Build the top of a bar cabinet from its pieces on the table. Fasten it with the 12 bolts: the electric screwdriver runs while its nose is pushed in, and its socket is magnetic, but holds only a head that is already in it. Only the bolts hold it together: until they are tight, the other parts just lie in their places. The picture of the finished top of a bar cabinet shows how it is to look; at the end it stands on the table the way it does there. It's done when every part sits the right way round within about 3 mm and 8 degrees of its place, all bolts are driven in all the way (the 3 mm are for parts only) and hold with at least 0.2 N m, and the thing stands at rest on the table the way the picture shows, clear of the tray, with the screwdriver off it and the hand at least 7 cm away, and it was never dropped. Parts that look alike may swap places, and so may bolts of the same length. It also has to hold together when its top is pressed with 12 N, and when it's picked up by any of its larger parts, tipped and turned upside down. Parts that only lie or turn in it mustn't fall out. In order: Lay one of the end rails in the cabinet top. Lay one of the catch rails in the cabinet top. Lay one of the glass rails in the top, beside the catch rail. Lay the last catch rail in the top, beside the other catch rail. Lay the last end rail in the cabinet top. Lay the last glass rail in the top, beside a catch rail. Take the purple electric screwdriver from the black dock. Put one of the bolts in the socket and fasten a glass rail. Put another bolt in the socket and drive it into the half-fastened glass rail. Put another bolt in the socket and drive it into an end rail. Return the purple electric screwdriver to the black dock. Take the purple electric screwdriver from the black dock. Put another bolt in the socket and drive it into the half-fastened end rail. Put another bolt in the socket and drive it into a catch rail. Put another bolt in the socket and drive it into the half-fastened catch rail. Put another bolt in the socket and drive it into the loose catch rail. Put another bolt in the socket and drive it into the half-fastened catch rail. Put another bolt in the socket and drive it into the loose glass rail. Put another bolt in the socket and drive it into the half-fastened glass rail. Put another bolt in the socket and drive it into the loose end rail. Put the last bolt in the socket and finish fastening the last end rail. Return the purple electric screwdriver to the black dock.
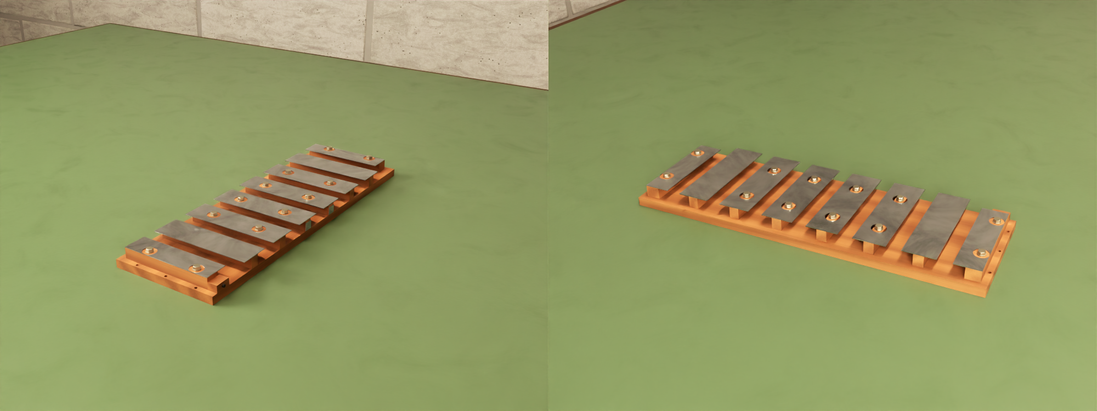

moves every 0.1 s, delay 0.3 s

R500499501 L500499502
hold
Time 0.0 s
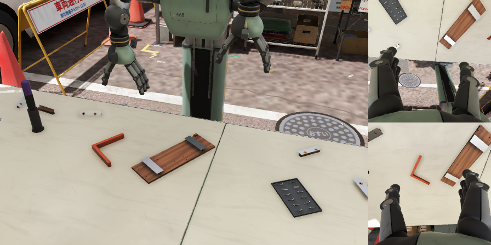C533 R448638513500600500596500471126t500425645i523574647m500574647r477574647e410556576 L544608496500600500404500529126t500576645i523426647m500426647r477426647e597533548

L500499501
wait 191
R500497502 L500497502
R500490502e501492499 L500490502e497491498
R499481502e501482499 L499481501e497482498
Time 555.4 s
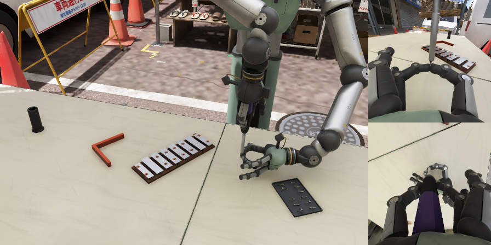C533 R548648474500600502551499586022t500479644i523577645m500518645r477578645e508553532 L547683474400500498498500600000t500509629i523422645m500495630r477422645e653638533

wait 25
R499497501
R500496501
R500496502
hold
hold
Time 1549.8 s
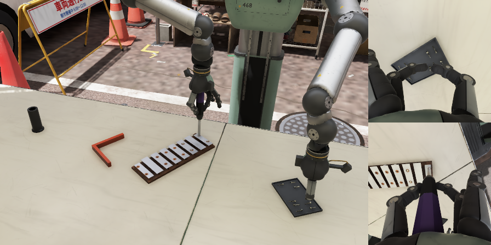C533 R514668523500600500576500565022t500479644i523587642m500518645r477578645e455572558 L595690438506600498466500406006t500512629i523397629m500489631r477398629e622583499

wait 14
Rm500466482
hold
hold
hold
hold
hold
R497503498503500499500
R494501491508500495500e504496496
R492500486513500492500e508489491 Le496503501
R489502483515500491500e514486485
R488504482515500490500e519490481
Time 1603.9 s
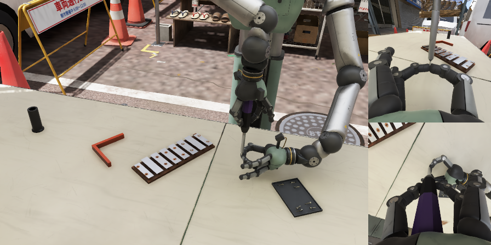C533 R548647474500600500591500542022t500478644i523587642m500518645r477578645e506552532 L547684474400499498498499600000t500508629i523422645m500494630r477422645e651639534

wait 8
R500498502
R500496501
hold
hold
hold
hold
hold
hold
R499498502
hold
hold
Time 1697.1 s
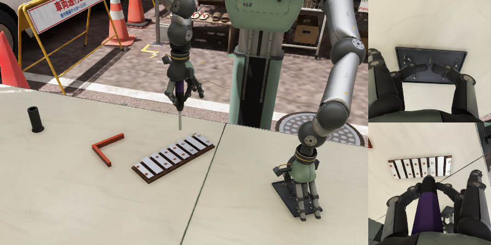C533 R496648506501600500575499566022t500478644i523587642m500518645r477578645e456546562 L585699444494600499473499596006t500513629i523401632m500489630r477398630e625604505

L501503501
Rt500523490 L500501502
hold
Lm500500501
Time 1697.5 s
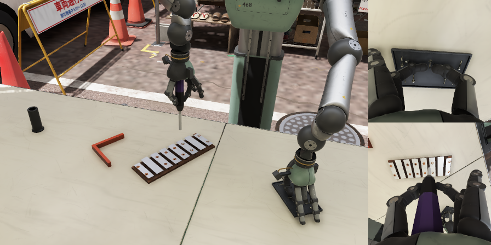C533 R496648506501600500575499566022t500478644i523587642m500518645r477578645e456546562 L585702444494600499473500596006t500513628i523401632m500489630r477398630e624604506

Lt500500501
Lt500496501m500504501
hold
Lt500496501m500504501
Lt500496501m500504501
L501500502t500501500m500501500
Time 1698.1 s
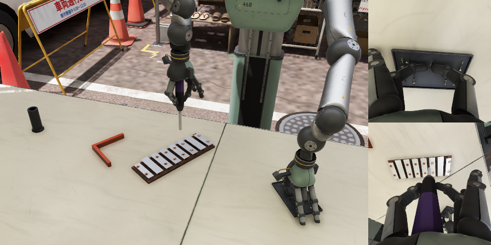C533 R496648506501600500575499566022t500478644i523587642m500518645r477578645e456546562 L585702444494600498473500596002t500511628i523401632m500491630r477398630e624604506

Lt500500499i500497498m500503498r500501501
L501498503t500499498i500501500m500504497r500504503
L501495503t500498499i500502502r500505504
L501490503t500497499i500506504m500504498r500506505
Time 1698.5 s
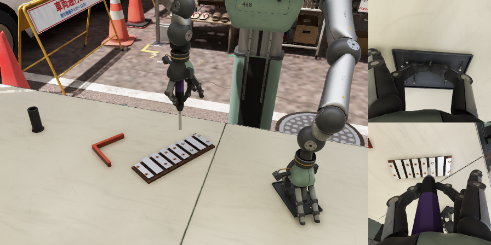C533 R496648506501600500575499566022t500478644i523587642m500518645r477578645e456546562 L585702444494600498473500596000t500509629i523401632m500494630r477398630e623604506

L500485503i500506505m500505497r500506505
L501484503t500496498i500506505m500506497r500506505
L501486502i500507504r500507505
L501491502i500505503m500507496r500504503
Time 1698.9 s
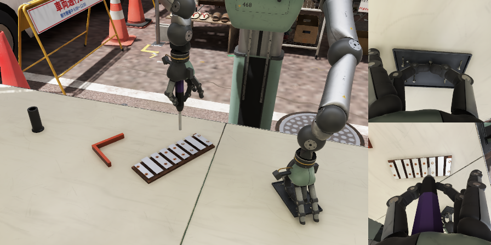C533 R496648506501600500575499566022t500478644i523587642m500518645r477578645e456546562 L585699444494600498473500596000t500509628i523404635m500494630r477403634e626604505

Li500504503
Li500507504r500502501
Li500505503r500501501
Li500501501
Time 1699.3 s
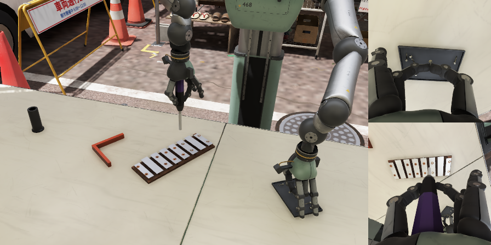C533 R496648506501600500575499566022t500478644i523587642m500518645r477578645e456546562 L585695444494600498473500596000t500508628i523411640m500494630r477410639e628603505

Li500501501r500502501
Li500501500r500501501
Li500498498r500501501
Li500498499r500502501
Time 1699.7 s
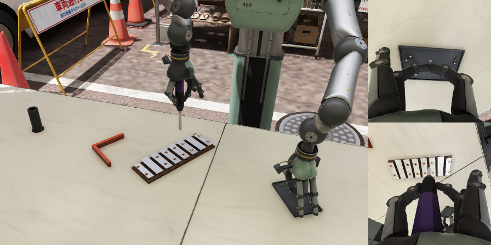C533 R496648506501600500575499566022t500478644i523587642m500518645r477578645e456546562 L585695444494600498473500596000t500508628i523415642m500494630r477411640e628603505

Li500502501r500500499
Li500503502
Li500500499
Li500500499
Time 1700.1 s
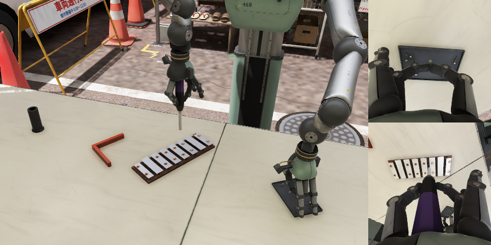C533 R496648506501600500575499566022t500478644i523587642m500518645r477578645e456546562 L585695444494600498473500596000t500508628i523414642m500494630r477416643e628603505

Li500501500
Li500505502
Li500506503
hold
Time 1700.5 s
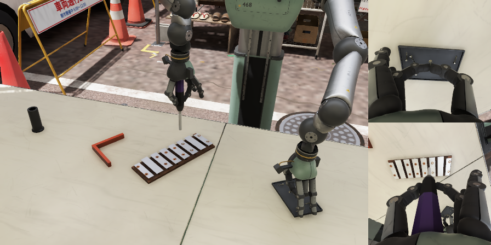C533 R496648506501600500575499566022t500478644i523587642m500518645r477578645e456546562 L585695444494600498473500596000t500508628i523417643m500494630r477416643e628603505

Li500502501
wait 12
Lm500506496
Lt500497498
Lm500506497
hold
hold
hold
Lm500505497
hold
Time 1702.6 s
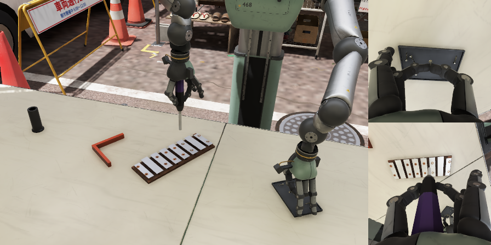C533 R496648506501600500575499566022t500478644i523587642m500518645r477578645e456546562 L585695444494600498473500596000t500508628i523422645m500494630r477416643e628603505

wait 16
R504498499500501500500 L499496503500500502500
R509497496500503500500 L498492504500500503500
R517495491500505500500 L494487508500501509500
R527494485500508500500 L487482513500503517500
R536493479500510500500 L481482519499505526500
R541492475500512501500 L474487523498506535500e552528522
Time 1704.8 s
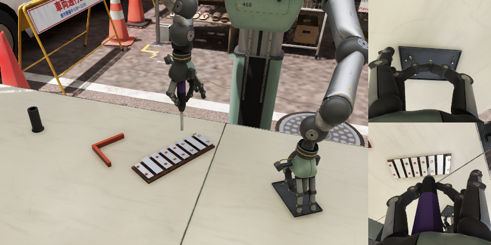C533 R499647504501600500578499563022t500478644i523587642m500518645r477578645e459546559 L583692446487599498474498597000t500508628i523422645m500494630r477416643e634604505

R543491474500513501500 L471491527498506541500
R544490475500514500500 L468493530497506544500
R542491476500513500500e542501474 L466494532495505545500
R540494476500512500500e547496477 L464494532494504545500
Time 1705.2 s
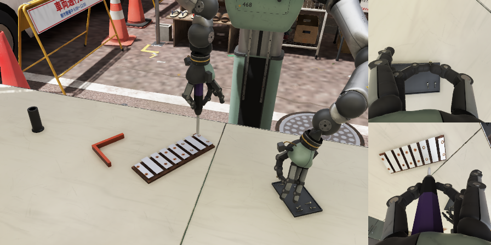C533 R516644493500600501588499548022t500478644i523587642m500518645r477578645e472547547 L571686455443582498485491598000t500508628i523422645m500494630r477416643e655616515

R539497475500509500500e549497479 L467496529494503542500
R538500475500506500500 L472500525494501537500
R533504478499504499500 L477503519495500529500t500497499m500505497
R524508483 L482504514497500520500
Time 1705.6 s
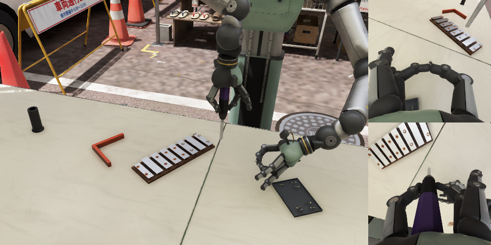C533 R535642482500600501595499531022t500478644i523587642m500518645r477578645e492546537 L555682467405531499497494600000t500508628i523422645m500495630r477416643e659633530

R513507489 L488501509498500511500
R506505495500500500500
R502501499
hold
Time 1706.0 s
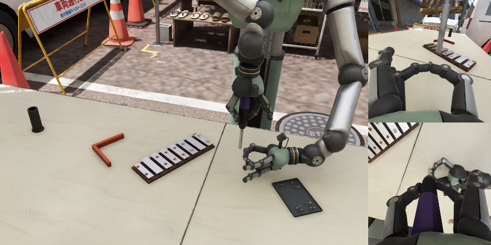C533 R547646474501600501596499528022t500478644i523587642m500518645r477578645e506550533 L547683473400500498498499600000t500508629i523422645m500494630r477416643e649638533

hold
R499499502
hold
hold
hold
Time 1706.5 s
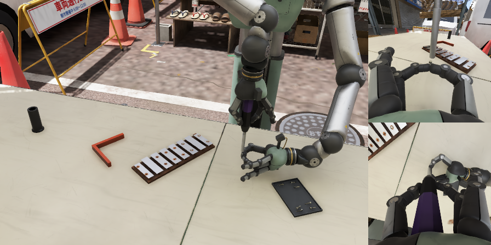C533 R548646473501600501596499528022t500478644i523587642m500518645r477578645e508551532 L547683473400499498498500600000t500508629i523422645m500494630r477416643e649638533

hold
hold
hold
hold
hold
hold
hold
hold
hold
hold
hold
hold
hold
hold
hold
hold
hold
hold
hold
hold
Lm500506496
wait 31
R499498502500501500500
R499498501500505500500
R500498501499510500500
R500499501499515501500
R499500501500517501500
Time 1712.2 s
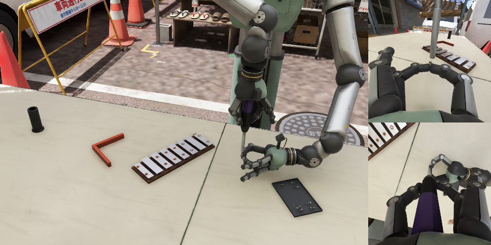C533 R548646473501600502596499526022t500478644i523587642m500518645r477578645e508551532 L547683473400499498498500600000t500508629i523422645m500494630r477416643e649638533

R500500501500515500500
R500499501499510500500
R499499502500505500500
hold
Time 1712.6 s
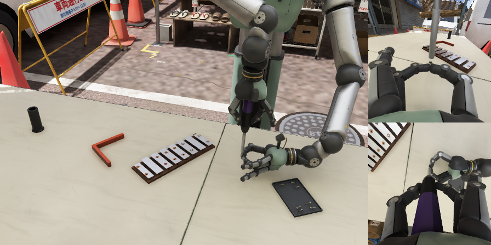C533 R548647473500600501600500507022t500478644i523587642m500518645r477578645e508553532 L547683473400499498498500600000t500508629i523422645m500494630r477416643e649638533

R500498502
hold
hold
hold
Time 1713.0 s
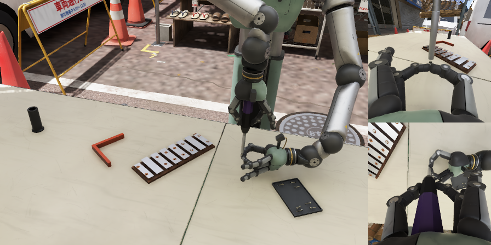C533 R548647473500600501600500498022t500478644i523587642m500518645r477578645e507554532 L547683473400499498498500600000t500508629i523422645m500494630r477416643e649638533

hold
hold
hold
hold
hold
hold
hold
Rm500466481
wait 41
R499499502499501500500
R499500502499502500500e503499500
R499502502500503500500
R499503502
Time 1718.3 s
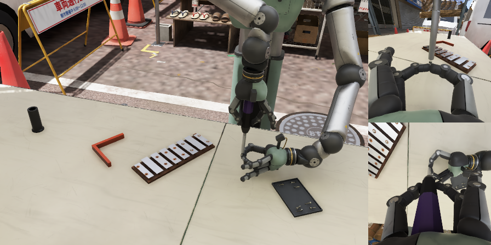C533 R548647473500600500600500497022t500478644i523587642m500518645r477578645e507554532 L547683473400499498498500600000t500508629i523422645m500494630r477416643e649638533

R499502502
hold
hold
hold
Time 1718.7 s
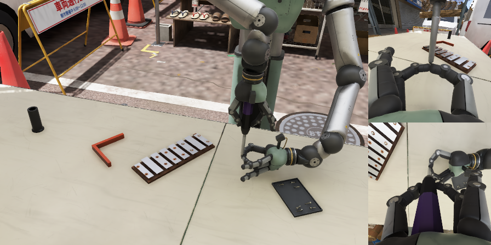C533 R548649473500600501600500495022t500478644i523587642m500518645r477578645e507554532 L547683473400500498498499600000t500508629i523422645m500494630r477416643e650639533

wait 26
R499498502
R499497502
hold
R500497501
hold
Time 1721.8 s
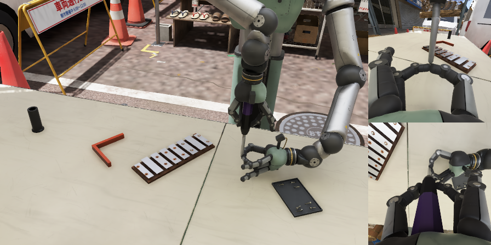C533 R548649473500600500600500495022t500478644i523587642m500518645r477578645e507554532 L547683473400499498498500600000t500508629i523422645m500494630r477416643e650639533

hold
hold
hold
hold
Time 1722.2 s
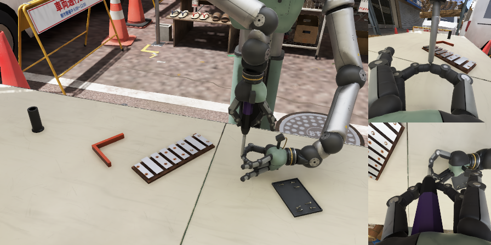C533 R548648473500600501600500495022t500478644i523587642m500518645r477578645e507554532 L547683473400499498498500600000t500508629i523422645m500494630r477416643e650639533

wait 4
R499497502500496500500
R499496503500491500500
R499495502500479500500
R499496502500465500500
R500497502500457500500
R500498502500455500500
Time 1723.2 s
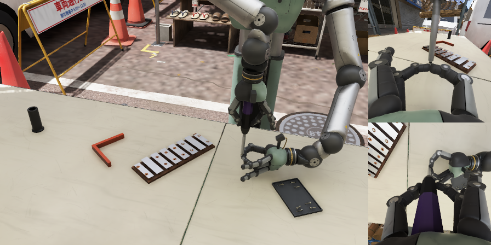C533 R548648473500600501600500505022t500478644i523587642m500518645r477578645e508553532 L547683473400499498498500600000t500508629i523422645m500494630r477416643e650639533

R499498501500461500500
R499499502501471500500e508493500
R499499502500484500500
R499499502500494500500
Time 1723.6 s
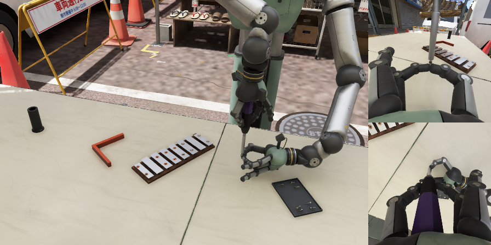C533 R548647473500600501577500564022t500478644i523587642m500518645r477578645e510548533 L547683473400499498498500600000t500508629i523422645m500494630r477416643e650639533

R499499502
hold
hold
hold
